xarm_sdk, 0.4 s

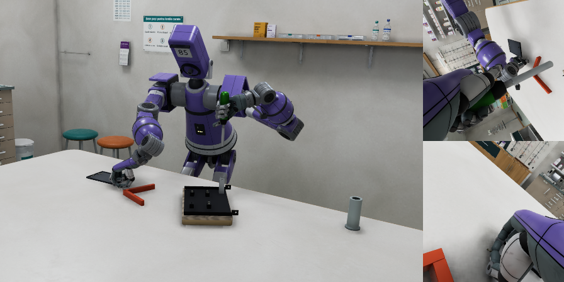R 650 -94 754, 1 -11 -99, 7 -99 11, 0, tips 18 40 104, 19 54 107, 7 44 67, -10 41 59. L 566 258 1053, 91 -22 -34, 27 96 10, 0, tips 66 -95 79, 21 -31 72, 5 -28 60, -10 -25 54. Base. Camera 2004 725 1324, -92 -31 -23, -33 94 4
right.set_servo_cartesian([650.2, -94.0, 754.4, 173.9, 0.0, 4.2])
right.set_gripper_position(0)
right.move_thumb(17.6, 40.2, 104.4)
right.move_index(19.1, 53.6, 106.5)
right.move_middle(6.7, 44.1, 66.7)
right.move_ring(-9.9, 41.5, 59.2)
left.set_servo_cartesian([566.0, 257.7, 1052.6, 164.1, 69.3, 149.5])
left.set_gripper_position(0)
left.move_thumb(65.6, -95.2, 78.8)
left.move_index(21.1, -30.7, 72.4)
left.move_middle(4.9, -27.8, 60.4)
left.move_ring(-10.4, -25.2, 54.5)
base.move(0.0, 0.0, 0.0)

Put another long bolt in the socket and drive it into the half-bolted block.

right.set_servo_cartesian([650.3, -94.1, 764.0, 174.0, 0.0, 4.2])
right.set_gripper_position(4)
right.move_thumb(17.7, 41.0, 104.9)
right.move_index(19.0, 52.1, 106.6)
right.move_middle(6.7, 44.1, 65.8)
right.move_ring(-9.9, 42.5, 58.4)
left.set_servo_cartesian([565.9, 257.6, 1052.9, 164.3, 69.0, 149.7])
left.move_thumb(64.7, -95.5, 79.8)
left.move_index(21.7, -31.1, 66.1)
left.move_middle(5.1, -31.6, 58.7)
left.move_ring(-11.4, -28.9, 50.5)
